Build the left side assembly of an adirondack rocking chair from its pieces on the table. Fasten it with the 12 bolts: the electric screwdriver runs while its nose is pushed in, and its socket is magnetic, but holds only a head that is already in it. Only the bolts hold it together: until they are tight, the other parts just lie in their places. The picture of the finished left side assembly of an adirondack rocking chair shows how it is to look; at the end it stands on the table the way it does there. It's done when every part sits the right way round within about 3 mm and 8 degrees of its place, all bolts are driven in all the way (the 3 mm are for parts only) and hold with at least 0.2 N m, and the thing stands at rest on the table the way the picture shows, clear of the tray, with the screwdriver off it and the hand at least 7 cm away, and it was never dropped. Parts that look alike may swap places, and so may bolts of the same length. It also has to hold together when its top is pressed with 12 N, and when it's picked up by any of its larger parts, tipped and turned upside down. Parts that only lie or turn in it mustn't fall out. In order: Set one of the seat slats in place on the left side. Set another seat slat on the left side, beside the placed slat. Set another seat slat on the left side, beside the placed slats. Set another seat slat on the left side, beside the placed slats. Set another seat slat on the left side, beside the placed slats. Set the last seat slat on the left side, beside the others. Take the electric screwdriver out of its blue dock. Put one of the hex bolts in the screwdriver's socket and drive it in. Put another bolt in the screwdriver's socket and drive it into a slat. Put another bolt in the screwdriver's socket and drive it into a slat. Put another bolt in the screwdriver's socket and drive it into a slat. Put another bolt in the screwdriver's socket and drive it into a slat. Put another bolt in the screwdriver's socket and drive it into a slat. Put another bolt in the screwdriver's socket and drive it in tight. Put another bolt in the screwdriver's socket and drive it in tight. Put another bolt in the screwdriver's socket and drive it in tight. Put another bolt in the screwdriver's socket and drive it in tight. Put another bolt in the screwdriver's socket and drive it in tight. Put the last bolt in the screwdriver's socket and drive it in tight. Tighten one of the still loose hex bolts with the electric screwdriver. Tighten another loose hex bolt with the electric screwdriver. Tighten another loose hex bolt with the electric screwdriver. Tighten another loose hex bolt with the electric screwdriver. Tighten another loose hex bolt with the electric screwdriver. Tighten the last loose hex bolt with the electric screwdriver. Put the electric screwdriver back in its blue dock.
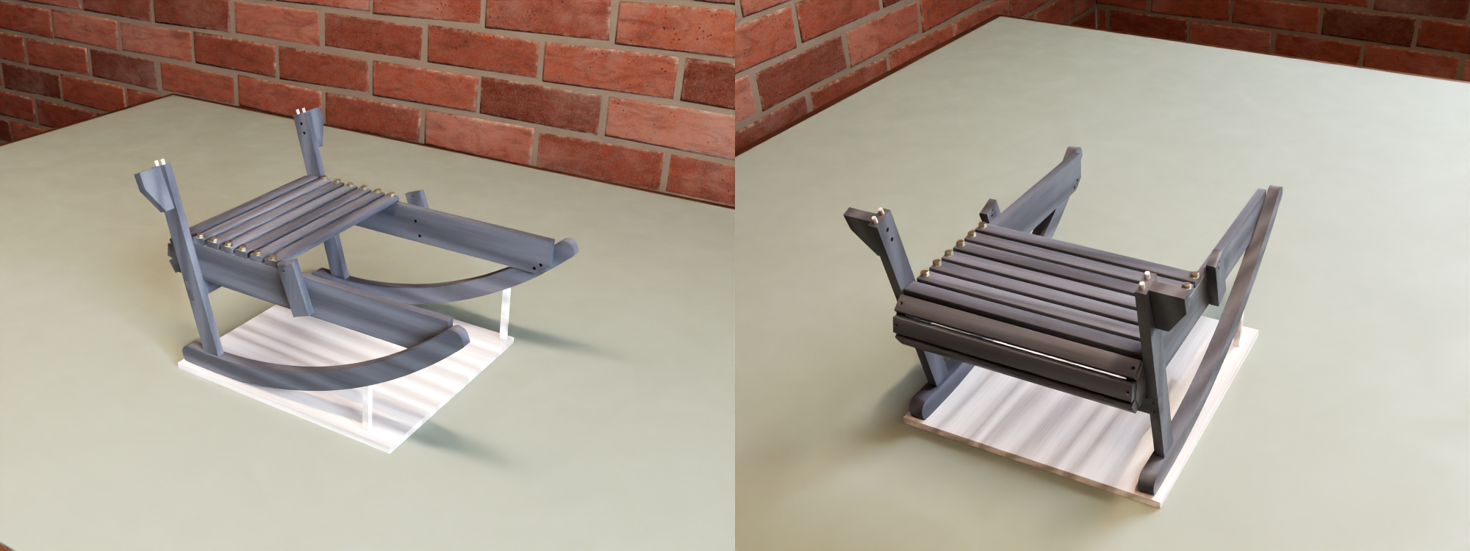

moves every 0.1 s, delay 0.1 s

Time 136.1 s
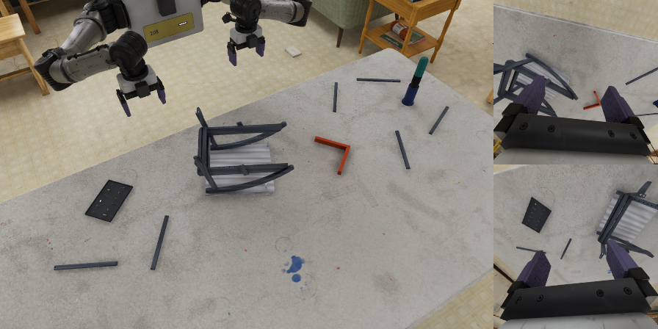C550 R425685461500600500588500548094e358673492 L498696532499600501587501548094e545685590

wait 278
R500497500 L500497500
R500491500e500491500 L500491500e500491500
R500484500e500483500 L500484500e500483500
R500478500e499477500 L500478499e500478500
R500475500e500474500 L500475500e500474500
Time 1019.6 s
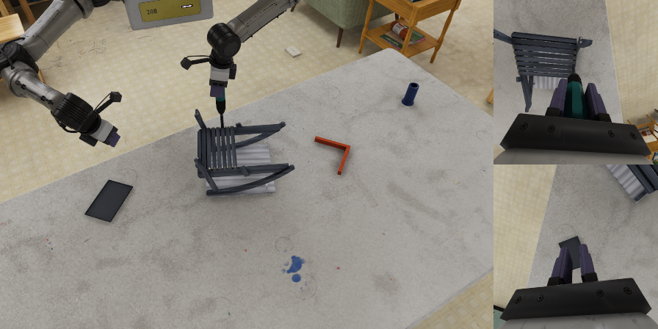C550 R399704447521592534586500448016e330665487 L476694487478597502502498600030e548621531

L511501501499500507500
L512501501499500508500
L513502501499500509500
L513503500499500509500e517512515
L513504500499500509500
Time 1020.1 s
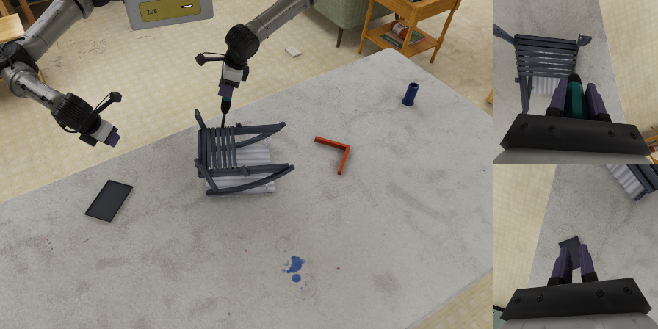C550 R399704447521592534586500448016e330665487 L482695487462592501502500600030e558628539

L513504501499500509500
L512504501498500509500
L512504501499500509500
L512504500499500509500
L512505500499500509500
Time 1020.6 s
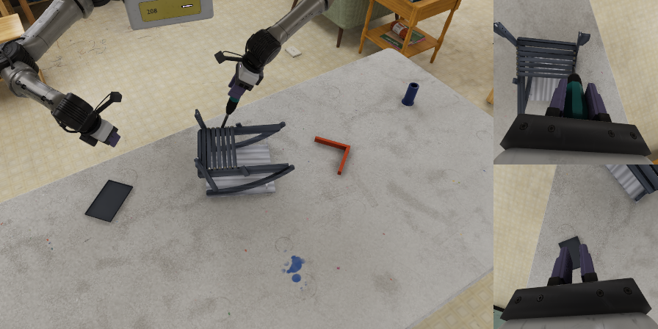C550 R400705447521592534586500448016e330665487 L489696488445584500502501600030e566636548

L510504501499499508500
L509504501498499507500
L507502501499500506500
L504501500499500504500
L503498500500500502500
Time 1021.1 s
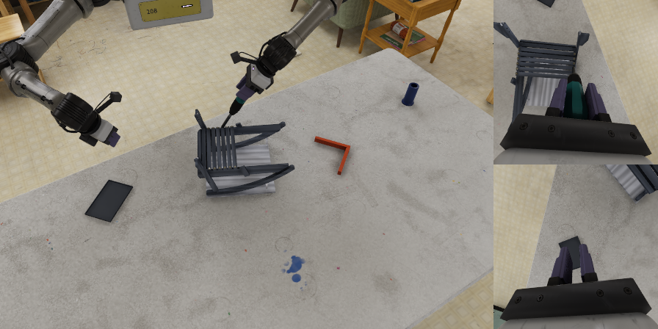C550 R399705448521592534586500448016e330665487 L494698488435576498501503600030e570642553

L503495500
L502491500500500499500
L500487500500500496500
L494485499500500491500
L487483498501500486500e486470483
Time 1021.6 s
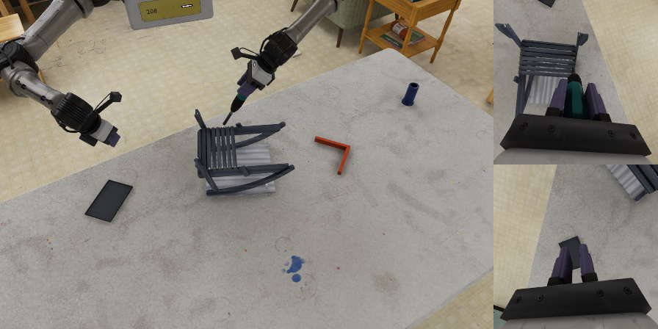C550 R399705448521592534586500448016e330665487 L494693488440580499501503600030e569638553

L478483497502500481500
L472484497502500477500
L473488498501500478500
L478493498500500482500
L484495499501500488500
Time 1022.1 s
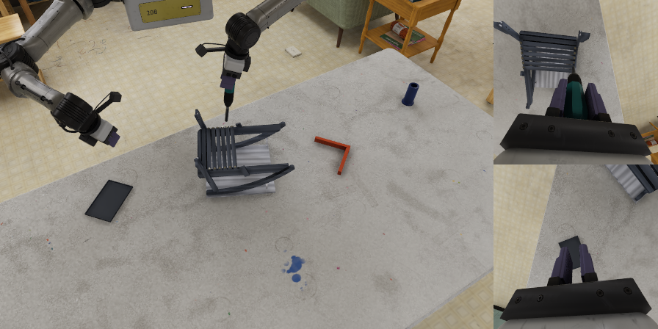C550 R399704447521592534586500448016e330665487 L482687487472596501502500600030e556622540

L489496499501500492500
L494498499500500496500
hold
hold
hold
